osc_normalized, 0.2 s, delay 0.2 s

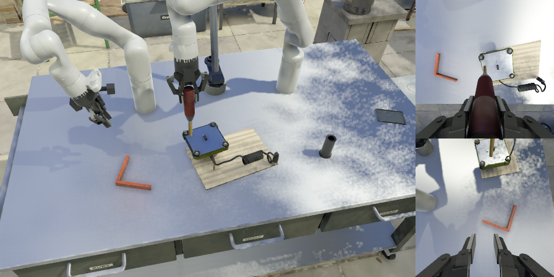R 360 -457 240, -1 35 -94, 100 0 -1, 31. L 382 -175 305, 19 -1 -98, 0 100 -1, 38. Camera 1248 -285 1064, -66 13 -74, 20 98 0

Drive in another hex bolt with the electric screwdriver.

[0.000, 0.000, 0.000, 0.000, 0.000, 0.000, 0.27, 0.000, 0.000, 0.000, 0.000, 0.000, 0.000, 1.00]
